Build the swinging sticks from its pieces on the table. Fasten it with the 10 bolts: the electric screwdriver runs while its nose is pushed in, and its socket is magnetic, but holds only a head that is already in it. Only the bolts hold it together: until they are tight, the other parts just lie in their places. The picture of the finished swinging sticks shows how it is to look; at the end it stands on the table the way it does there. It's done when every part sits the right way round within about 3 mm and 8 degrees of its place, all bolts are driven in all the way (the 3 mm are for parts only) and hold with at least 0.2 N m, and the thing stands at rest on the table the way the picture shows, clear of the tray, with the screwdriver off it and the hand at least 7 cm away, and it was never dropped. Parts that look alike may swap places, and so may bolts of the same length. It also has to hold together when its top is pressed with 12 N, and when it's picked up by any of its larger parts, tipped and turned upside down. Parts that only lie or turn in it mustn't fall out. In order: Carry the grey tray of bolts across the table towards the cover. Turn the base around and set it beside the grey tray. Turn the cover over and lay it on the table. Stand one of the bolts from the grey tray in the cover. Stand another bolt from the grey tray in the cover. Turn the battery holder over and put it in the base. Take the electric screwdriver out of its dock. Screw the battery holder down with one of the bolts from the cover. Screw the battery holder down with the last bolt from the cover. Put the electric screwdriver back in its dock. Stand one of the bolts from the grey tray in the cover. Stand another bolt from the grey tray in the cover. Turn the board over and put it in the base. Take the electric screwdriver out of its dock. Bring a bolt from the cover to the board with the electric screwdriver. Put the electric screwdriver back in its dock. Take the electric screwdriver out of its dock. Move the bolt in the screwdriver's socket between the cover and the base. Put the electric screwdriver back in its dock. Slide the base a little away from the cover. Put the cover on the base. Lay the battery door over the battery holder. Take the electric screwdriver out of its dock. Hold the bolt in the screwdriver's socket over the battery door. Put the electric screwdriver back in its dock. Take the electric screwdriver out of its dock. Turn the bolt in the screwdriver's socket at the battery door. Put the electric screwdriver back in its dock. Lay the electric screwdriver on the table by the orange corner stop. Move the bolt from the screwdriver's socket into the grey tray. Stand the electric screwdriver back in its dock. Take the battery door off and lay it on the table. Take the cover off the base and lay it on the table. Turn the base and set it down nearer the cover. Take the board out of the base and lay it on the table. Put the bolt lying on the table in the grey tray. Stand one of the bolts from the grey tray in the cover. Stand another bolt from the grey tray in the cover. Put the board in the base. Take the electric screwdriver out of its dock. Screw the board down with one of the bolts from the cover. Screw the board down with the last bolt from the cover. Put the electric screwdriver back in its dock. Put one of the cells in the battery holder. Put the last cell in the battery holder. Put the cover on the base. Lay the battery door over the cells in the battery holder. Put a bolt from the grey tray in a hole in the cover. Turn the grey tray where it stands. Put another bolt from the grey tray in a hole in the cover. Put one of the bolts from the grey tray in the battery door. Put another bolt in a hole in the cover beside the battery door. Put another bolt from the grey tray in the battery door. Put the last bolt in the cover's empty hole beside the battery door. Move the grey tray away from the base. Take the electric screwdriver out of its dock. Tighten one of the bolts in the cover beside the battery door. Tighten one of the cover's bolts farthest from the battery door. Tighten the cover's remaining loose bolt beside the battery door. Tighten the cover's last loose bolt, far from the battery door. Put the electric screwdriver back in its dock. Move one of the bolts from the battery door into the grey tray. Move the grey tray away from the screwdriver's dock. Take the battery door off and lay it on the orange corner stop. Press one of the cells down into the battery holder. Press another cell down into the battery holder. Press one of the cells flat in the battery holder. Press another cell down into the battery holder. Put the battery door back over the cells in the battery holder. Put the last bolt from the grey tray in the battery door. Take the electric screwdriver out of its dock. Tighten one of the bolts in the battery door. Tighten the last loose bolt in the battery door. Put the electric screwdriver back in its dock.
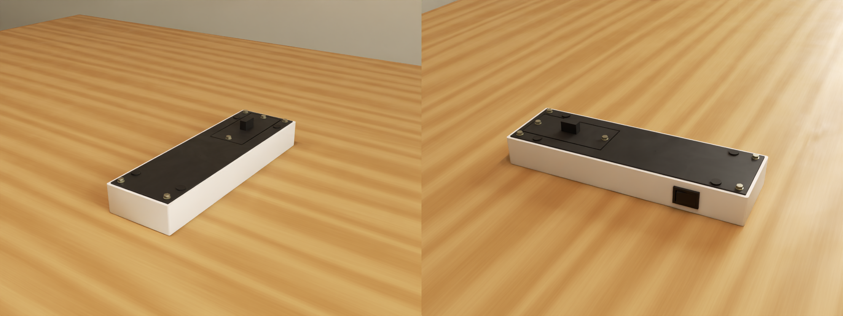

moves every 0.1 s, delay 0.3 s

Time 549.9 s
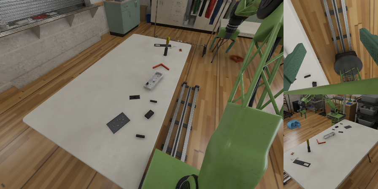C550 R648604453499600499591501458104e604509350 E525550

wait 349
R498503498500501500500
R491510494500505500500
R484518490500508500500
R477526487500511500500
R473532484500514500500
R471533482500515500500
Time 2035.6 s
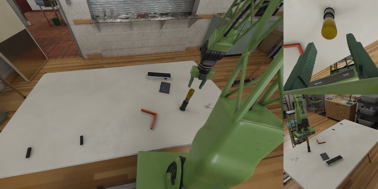C548 R585622378500600496598499481056e564468310 E502548

R500499497497496501500
hold
hold
R500501500
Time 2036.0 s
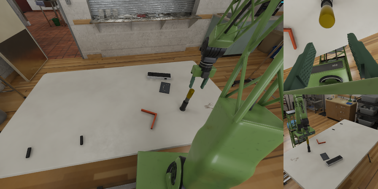C548 R584620374499599486600500495060e563468309 E502548

hold
hold
hold
hold
hold
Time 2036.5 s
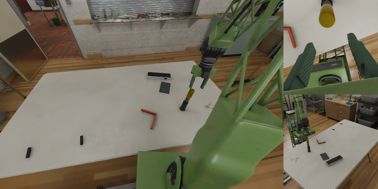C548 R584620373499599485600501496060e564468310 E502548

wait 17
R500505502
R500516506
R500526509
R500531508
R500531507
R500529506
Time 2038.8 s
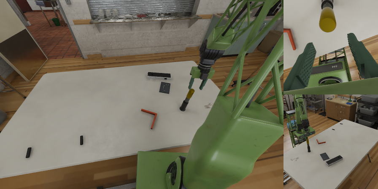C548 R584625375499599485600501496060e565470313 E502548

R501527504
R501525502
R501523502
R500517501
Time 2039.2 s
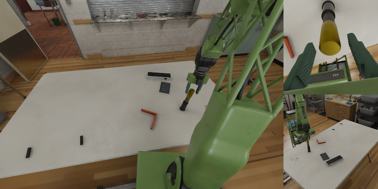C548 R585638378499599485600501496060e568475327 E502548

R499512500
R499508499
R500505500
R500502500
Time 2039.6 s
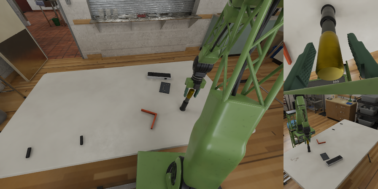C548 R585647379499599485600501496060e571480337 E502548

hold
R500500500501500500460
R500500500500500500460
R500500500500500500460
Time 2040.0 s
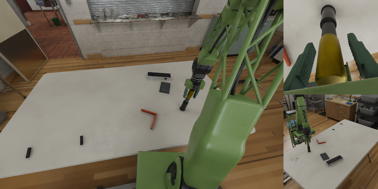C548 R585649378499599485600500496060e572481339 E502548

R500500501500500500460
R500500500500500500465
hold
R501499500
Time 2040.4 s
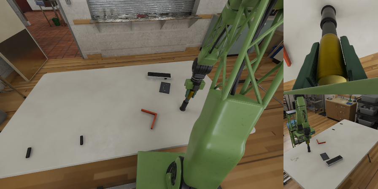C548 R585649378499599486600501496035e572481339 E502548

hold
R501499500500500499500
hold
hold
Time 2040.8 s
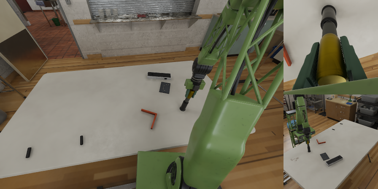C548 R585649379498599486600501496034e572481339 E502548

hold
hold
R500498500
R500487500
R500474499
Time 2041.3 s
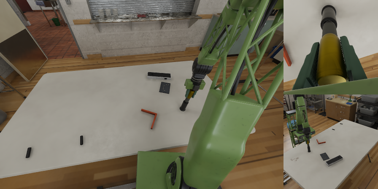C548 R585649379498599486600501496034e572481339 E502548

R501461498
R501453498
R500450500
R498453505
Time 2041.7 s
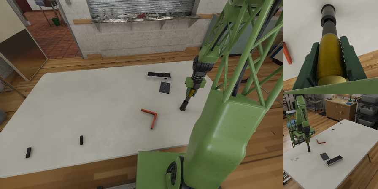C548 R585643378499599486600500496034e570478334 E502548

R493469519500501500500
R486487533
R482501545500501500500
R480506548500502500500
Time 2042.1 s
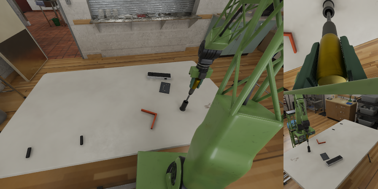C548 R584622379499599486600500496034e565470316 E502548

R479508549
R479508548500502500500
R480507548
R481507549501502501500
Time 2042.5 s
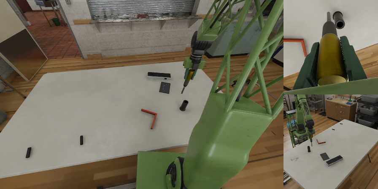C548 R577620397499599485600500494034e562474326 E502548

R482507549
R483507548501502500500
R482508548
R481508549500501500500
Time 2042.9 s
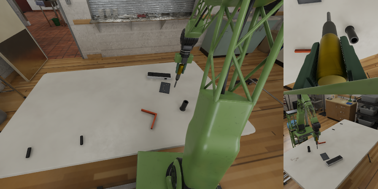C548 R568624418498599485600500491034e559482343 E502548

R480508551500502500500
R479508551
R479508550501502500500
R480508549
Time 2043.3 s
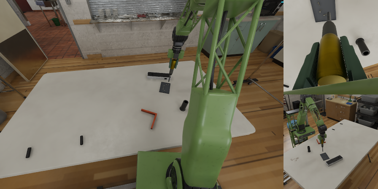C548 R560627440498599485599500489034e555491359 E502548

R480509548500501500500
R481509548500502500500
R482508546501502500500
R484506543
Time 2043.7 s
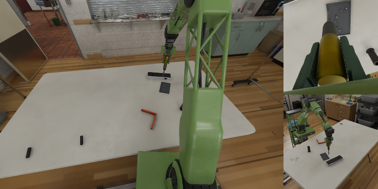C548 R550631462498599485599500486034e550503375 E502548

R488504533501501500500
R491504521
R494501510
R497500505
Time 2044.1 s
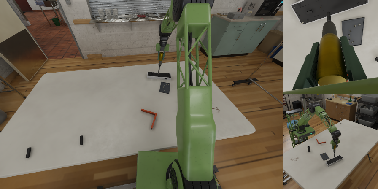C548 R542634483497599485599500484034e546517389 E502548

hold
hold
R500498500
hold
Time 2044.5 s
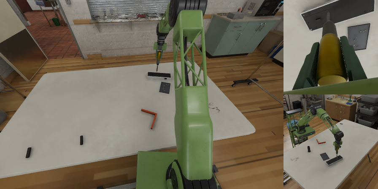C548 R539635489497599485599500483034e544522393 E502548

R500499500
hold
hold
hold
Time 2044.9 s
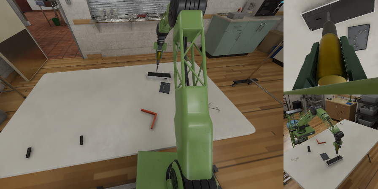C548 R539635489497599485599500483034e544522393 E502548

hold
hold
hold
hold
hold
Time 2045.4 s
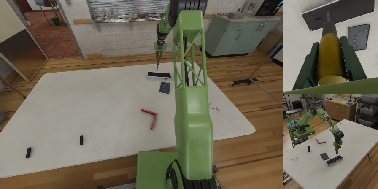C548 R539635489497599485599500483034e544522393 E502548

hold
hold
hold
hold
hold
